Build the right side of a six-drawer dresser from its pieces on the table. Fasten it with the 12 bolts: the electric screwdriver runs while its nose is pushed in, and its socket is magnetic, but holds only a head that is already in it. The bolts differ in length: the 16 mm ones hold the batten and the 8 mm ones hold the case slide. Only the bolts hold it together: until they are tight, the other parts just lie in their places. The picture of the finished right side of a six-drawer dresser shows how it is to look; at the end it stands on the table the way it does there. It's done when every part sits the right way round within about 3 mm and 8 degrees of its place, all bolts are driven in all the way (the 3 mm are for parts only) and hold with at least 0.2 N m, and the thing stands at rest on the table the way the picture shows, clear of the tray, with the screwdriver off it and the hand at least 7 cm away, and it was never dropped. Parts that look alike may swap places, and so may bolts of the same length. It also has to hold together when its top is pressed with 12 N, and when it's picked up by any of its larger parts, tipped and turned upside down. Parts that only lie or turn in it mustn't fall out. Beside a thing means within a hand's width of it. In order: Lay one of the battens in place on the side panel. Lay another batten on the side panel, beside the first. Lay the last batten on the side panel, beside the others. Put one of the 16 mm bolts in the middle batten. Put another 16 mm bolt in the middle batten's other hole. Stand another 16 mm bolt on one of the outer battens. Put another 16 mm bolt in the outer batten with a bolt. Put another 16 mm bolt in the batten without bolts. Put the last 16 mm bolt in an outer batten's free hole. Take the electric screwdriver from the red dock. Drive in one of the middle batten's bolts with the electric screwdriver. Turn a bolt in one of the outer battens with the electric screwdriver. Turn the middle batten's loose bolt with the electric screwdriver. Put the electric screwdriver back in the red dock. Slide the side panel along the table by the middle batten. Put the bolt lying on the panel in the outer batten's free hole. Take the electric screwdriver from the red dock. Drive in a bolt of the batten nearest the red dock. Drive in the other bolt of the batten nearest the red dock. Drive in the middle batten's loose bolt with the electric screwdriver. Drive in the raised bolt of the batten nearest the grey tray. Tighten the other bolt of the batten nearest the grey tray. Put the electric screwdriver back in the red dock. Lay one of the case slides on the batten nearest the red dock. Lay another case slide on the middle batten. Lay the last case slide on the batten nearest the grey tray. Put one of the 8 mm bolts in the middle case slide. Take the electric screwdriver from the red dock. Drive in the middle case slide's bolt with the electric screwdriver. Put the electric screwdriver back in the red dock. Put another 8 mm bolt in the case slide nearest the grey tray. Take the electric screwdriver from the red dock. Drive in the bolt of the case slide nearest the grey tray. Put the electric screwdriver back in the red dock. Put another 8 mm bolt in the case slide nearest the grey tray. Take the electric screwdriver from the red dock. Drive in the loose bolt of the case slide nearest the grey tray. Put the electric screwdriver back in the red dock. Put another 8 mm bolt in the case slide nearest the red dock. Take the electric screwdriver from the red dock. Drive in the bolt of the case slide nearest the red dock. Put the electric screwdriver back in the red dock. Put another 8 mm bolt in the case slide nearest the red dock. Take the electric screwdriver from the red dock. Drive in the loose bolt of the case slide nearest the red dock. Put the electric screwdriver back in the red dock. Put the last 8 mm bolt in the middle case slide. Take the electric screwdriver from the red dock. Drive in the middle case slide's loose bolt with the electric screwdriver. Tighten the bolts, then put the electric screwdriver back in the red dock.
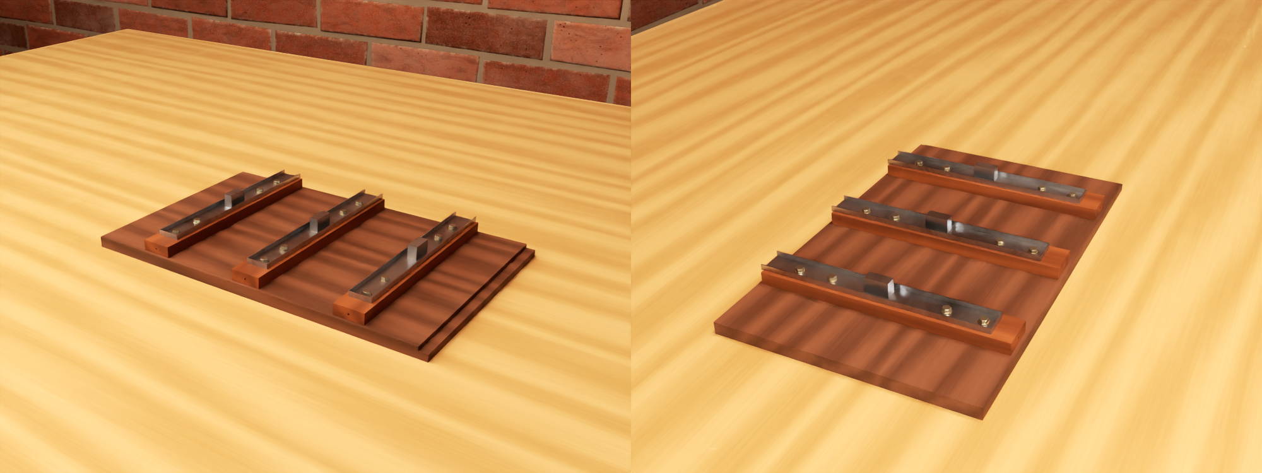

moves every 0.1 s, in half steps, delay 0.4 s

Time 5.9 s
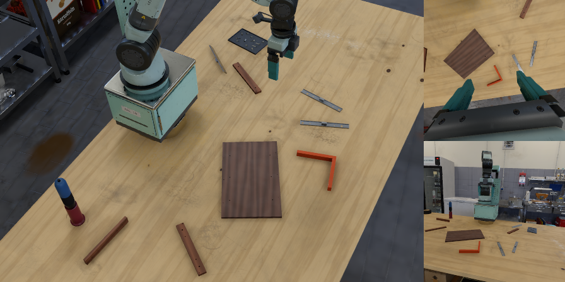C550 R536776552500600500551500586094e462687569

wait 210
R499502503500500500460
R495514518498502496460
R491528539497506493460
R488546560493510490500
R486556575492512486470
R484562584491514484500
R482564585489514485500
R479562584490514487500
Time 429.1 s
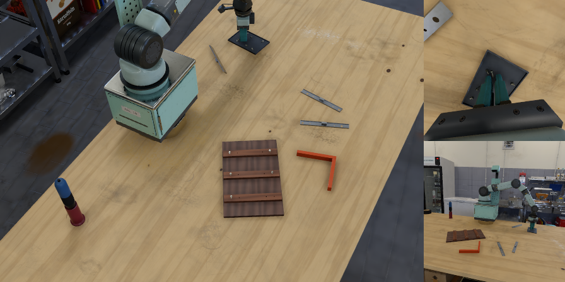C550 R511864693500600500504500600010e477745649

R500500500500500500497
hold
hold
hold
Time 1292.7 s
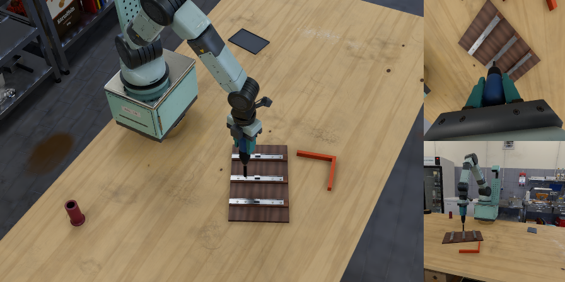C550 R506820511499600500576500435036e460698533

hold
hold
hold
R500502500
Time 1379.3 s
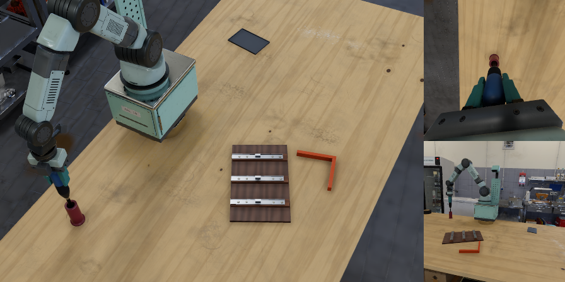C550 R370814479500600500598500483036e403698527

R500518500
R500518500
R500512500
hold
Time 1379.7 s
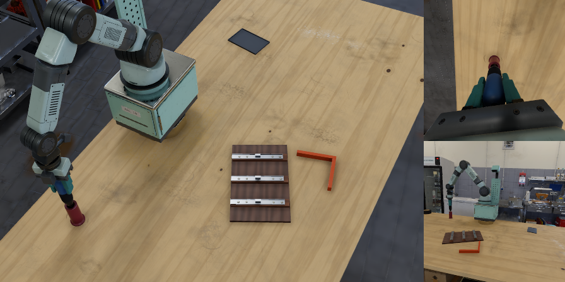C550 R370824479500600500598500483036e400702522

hold
hold
hold
hold
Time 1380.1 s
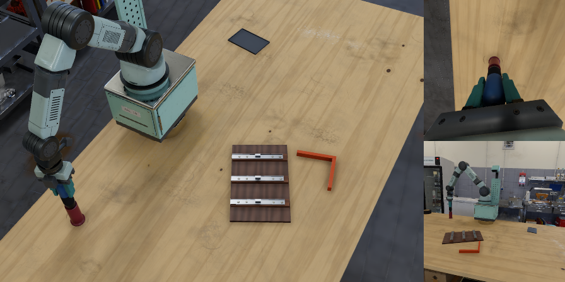C550 R370828479500600500598500482036e399704520

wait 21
R500500500500500500522
hold
hold
hold
hold
hold
R500498500
R500484500
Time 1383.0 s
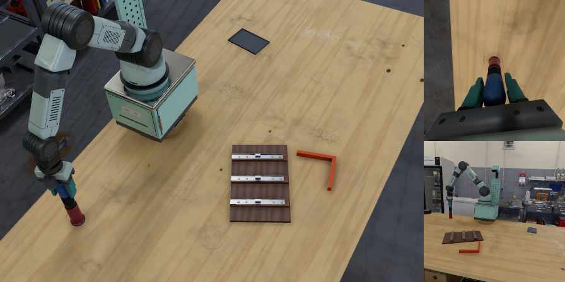C550 R370828479500600500598500483053e399704520

R500462500
R500440500
R500426500
R498424501
R498428501
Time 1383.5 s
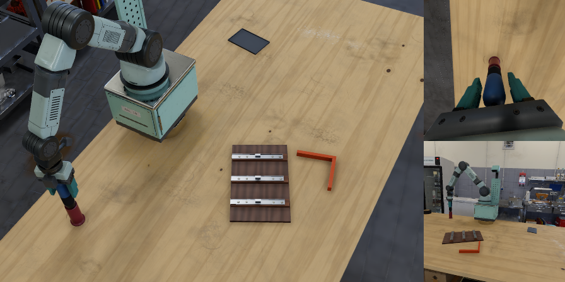C550 R370827479500600500598500483058e399704521

R500440500
R500450500
R500462500
R500474500
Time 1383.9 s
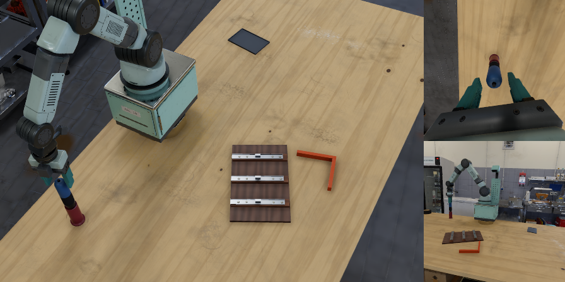C550 R370813479500600500598500483058e403697528

R500488500
R501496502
hold
R500500500
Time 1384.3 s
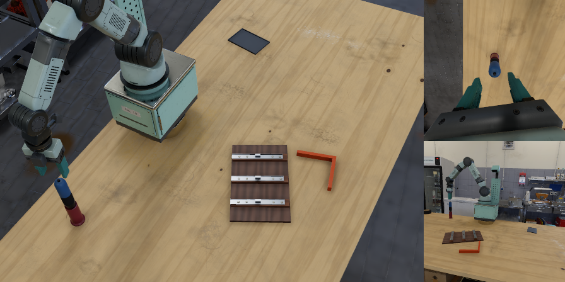C550 R370801479500600500598500483058e406693533

hold
hold
hold
hold
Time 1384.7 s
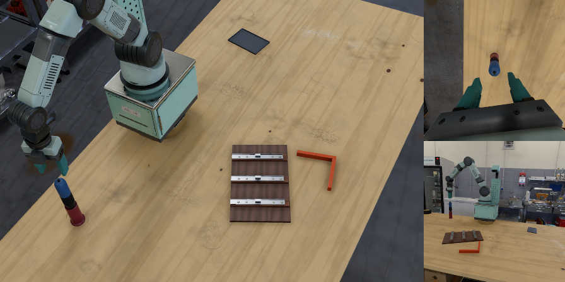C550 R370800479500600500598500483058e407692534

hold
hold
hold
hold
